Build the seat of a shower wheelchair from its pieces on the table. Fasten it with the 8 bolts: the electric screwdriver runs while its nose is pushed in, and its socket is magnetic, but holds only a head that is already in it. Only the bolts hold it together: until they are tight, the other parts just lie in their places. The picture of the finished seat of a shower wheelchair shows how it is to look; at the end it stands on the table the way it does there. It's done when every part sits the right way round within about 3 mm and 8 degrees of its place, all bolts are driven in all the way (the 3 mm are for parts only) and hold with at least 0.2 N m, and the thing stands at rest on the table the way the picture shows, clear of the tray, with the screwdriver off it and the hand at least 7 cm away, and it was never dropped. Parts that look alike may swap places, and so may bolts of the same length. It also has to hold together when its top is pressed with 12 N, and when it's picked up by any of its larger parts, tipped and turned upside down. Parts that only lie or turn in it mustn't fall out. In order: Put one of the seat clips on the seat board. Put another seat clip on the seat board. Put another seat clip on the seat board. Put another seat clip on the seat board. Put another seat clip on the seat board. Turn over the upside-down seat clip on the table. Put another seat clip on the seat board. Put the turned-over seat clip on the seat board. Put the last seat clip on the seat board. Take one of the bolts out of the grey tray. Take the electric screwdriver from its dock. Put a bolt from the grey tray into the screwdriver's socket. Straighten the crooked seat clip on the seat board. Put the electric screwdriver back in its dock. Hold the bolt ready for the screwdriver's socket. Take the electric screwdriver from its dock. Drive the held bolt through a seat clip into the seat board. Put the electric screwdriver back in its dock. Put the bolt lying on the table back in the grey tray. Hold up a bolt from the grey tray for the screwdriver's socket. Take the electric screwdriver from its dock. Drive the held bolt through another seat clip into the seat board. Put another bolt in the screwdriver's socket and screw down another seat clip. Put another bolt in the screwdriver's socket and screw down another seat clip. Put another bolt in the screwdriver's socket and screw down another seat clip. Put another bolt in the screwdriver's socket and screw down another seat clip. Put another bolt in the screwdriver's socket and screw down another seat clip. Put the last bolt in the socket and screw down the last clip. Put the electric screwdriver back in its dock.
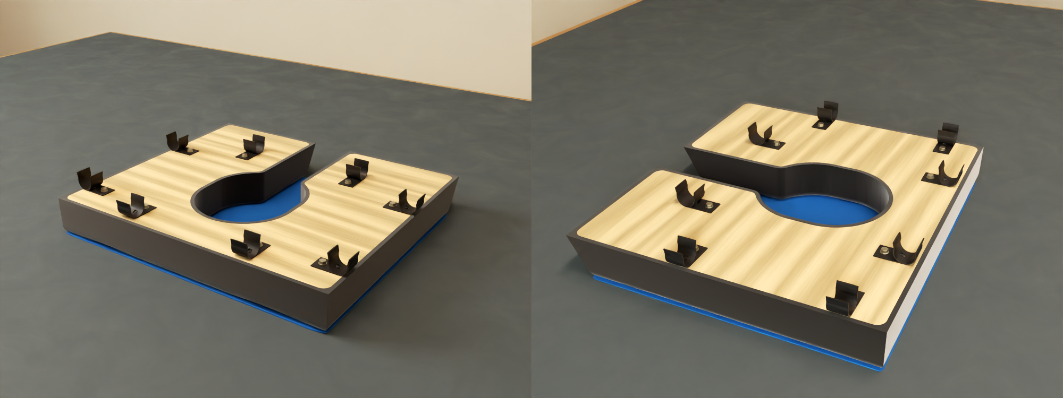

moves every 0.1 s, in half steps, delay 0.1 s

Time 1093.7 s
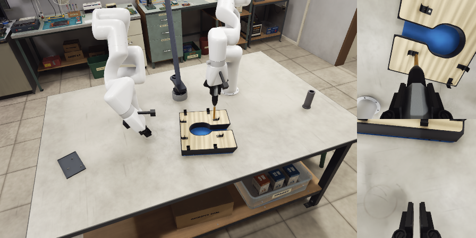C540 R447709475544590506513500401008e417592556 L535676510498600501405499469029e564592610

L502500500
L500502498
hold
L500504500
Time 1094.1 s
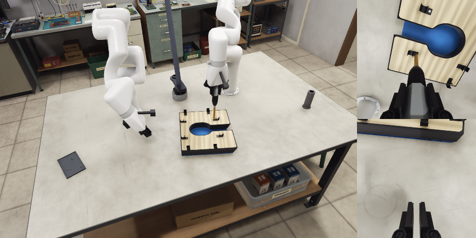C540 R447709475544590506513500401008e417592556 L535676510499600502405499469029e564592609

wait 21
L500502500
L500498500
L500496500
L498496500498500498500
hold
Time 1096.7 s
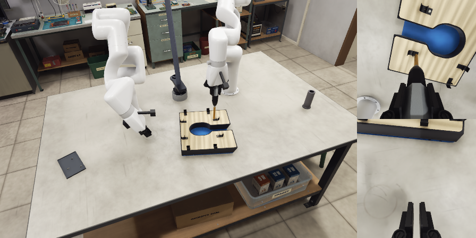C540 R447709475544590506513500401008e417592556 L535676510499600501405499469029e564592610

hold
L500500500
L498500500
L498502500
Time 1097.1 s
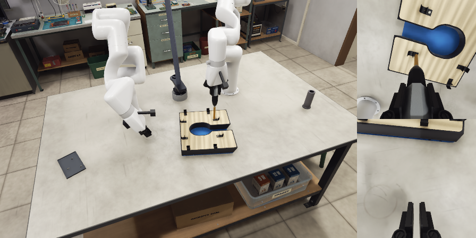C540 R447709475544590506513500401008e417592556 L534676510499600501405500469029e564592610

L498502498
hold
L500500500
hold
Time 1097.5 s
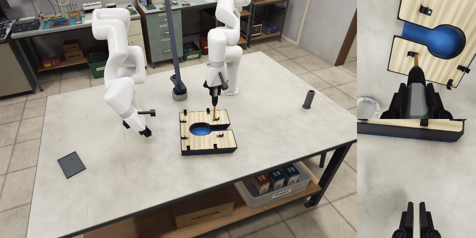C540 R447709475544590506513500401008e417592556 L534677510500600501405500469029e564592609

hold
hold
hold
hold
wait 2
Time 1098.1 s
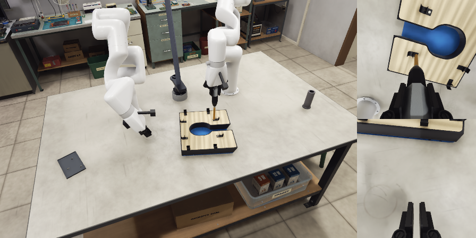C540 R447709475544590506513500401008e417592556 L534677510500600501405500469029e564592609

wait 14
L498500500
hold
L498500502
L500500502
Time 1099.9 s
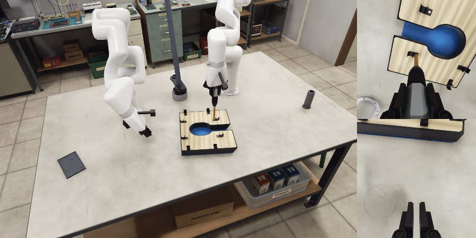C540 R447709475544590506513500401008e417592556 L534677510500600501405500469029e564592609

hold
L500502500
L500502500
L500504500
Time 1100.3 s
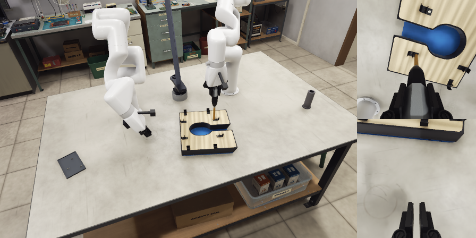C540 R447709475544590506513500401008e417592556 L534677510500600501405500469029e564592609

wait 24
R496500497500502500500
R485500494500510502500 L500506502
R465502487499522506500 L500508502
R444504482501536508500 L500510502
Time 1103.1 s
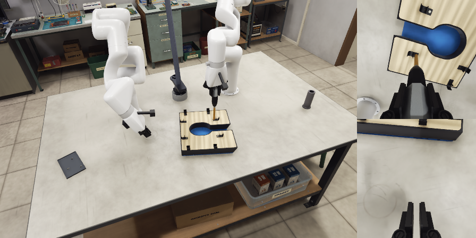C540 R445709474543590504508500400008e417592557 L534677510500600501405500469029e564592609

R429506476501548510500
R417508473502556512500 L502510502
R413506472502556514500e520502503
R409504471504558515500
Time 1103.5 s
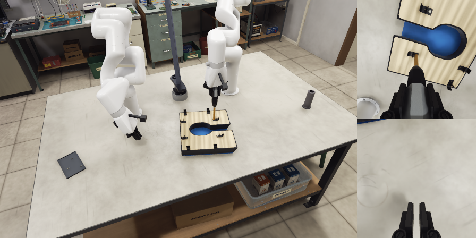C540 R427710468534594490470501405008e419592559 L534678510500600501405500469029e564592609

R410504476506558513500
R411506474506560513500 L500510502
R413506472506560513500
R415510472509558511500
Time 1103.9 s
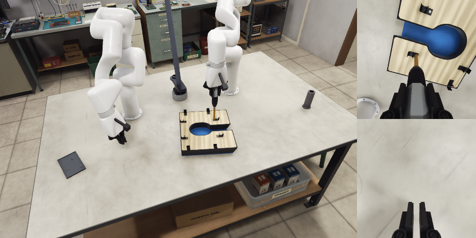C540 R410711463520596483434501425008e421592554 L534678510500600501405500469029e564592609

R411510470511560510500
R415510472511558510500
R411506472511558510500
R417506473511558506500
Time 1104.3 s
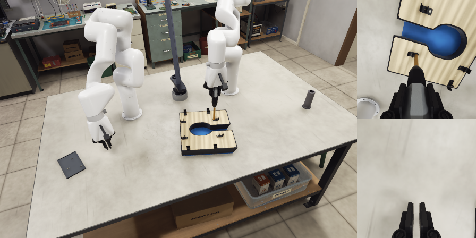C540 R394713458509598484411501454008e418591543 L534678510500600501405500469029e564592609

R417506473513558506500 L499508504
R417506475514558504500
R415506474514558502500
R418510477512558500500
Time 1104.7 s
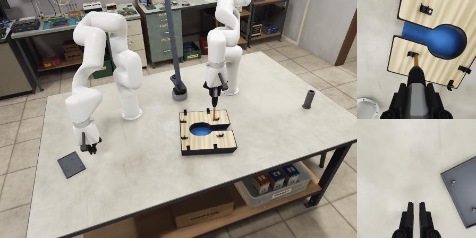C540 R377714453501600492400501493008e409591533 L534678510500600500405500469029e564592610

R419514475512558500500
R416518477514558498500 L500510500
R419520475512556498500
R432526481510548497500 L502508502
